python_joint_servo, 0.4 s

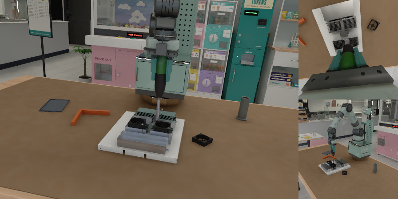R joints -10 28 1 113 0 40 11, 431 46 235, 0 0 -100, 1 100 0, 37. Camera 1210 152 428, -93 -17 -33, -20 98 7
arm.servo_j([-0.167, 0.488, 0.009, 1.966, -0.007, 0.690, 0.190])
arm.gripper.move(0.037)

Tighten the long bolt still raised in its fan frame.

arm.servo_j([-0.168, 0.494, 0.009, 1.972, -0.007, 0.673, 0.191])
arm.gripper.move(0.000)
